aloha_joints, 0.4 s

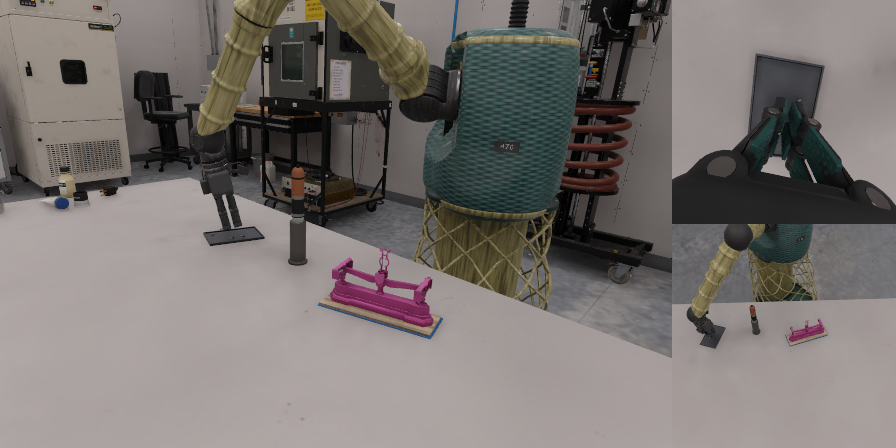R joints 129 25 -55 114 47 -41 138, 338 -698 46, -12 17 -98, 84 53 0, 6. Torso joints 604. Camera 1378 -160 429, -92 -22 -32, -24 97 3
[2.260, 0.438, -0.964, 1.993, 0.819, -0.712, 2.411, 0.06, 0.604]

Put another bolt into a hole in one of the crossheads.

[2.154, 0.252, -0.915, 1.938, 0.700, -0.919, 2.552, 0.05, 0.604]
